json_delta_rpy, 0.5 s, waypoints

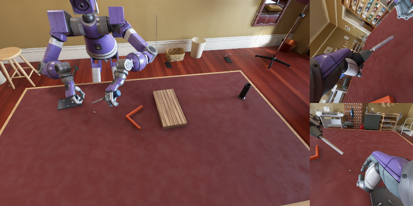R 546 -70 67, 6 49 -87, 97 -24 -7, 2, tips 18 35 106, 18 59 108, 7 43 74, -10 41 66. L 675 142 141, 51 8 -85, -63 72 -31, 0, tips 18 -65 114, 21 -72 125, 4 -43 120, -12 -63 120. Base. Camera 1299 254 789, -67 12 -73, 16 99 2

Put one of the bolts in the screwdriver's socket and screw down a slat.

{"right": {"position": {"x": -47.1, "y": -66.0, "z": -10.0}, "rotation": {"roll": -16.6, "pitch": 5.3, "yaw": -13.4}, "thumb": {"thumb_x": 0.1, "thumb_y": 0.4, "thumb_z": 0.1}, "index": {"index_x": 0.1, "index_y": -0.7, "index_z": -0.2}, "middle": {"middle_x": 0.0, "middle_y": 0.0, "middle_z": 0.1}, "ring": {"ring_x": 0.0, "ring_y": 0.0, "ring_z": -0.2}}, "left": {"position": {"x": 18.6, "y": -6.2, "z": 2.4}, "rotation": {"roll": -1.6, "pitch": -0.1, "yaw": -4.4}, "thumb": {"thumb_x": 3.0, "thumb_y": -15.0, "thumb_z": -10.1}, "index": {"index_x": 0.2, "index_y": 4.6, "index_z": -0.5}, "middle": {"middle_x": 0.1, "middle_y": 2.3, "middle_z": -0.8}, "ring": {"ring_x": 0.0, "ring_y": 0.1, "ring_z": -0.1}}, "base": {"forward": 0.1, "left": 0.2, "turn_left": 0.0}}
